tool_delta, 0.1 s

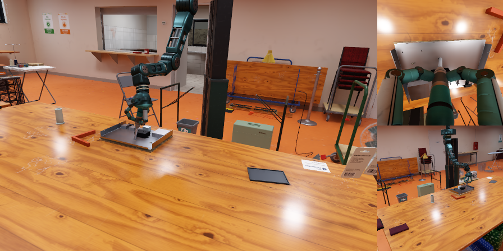R -227 380 1081, -20 97 13, -56 -22 80, 24, tips 0 -21 134, 18 11 134, -17 10 134. Base. Camera 494, 2 34 94, 100 -5 0

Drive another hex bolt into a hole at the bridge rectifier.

R500502499503499525485t500512491i485502493m514483485 B500500500
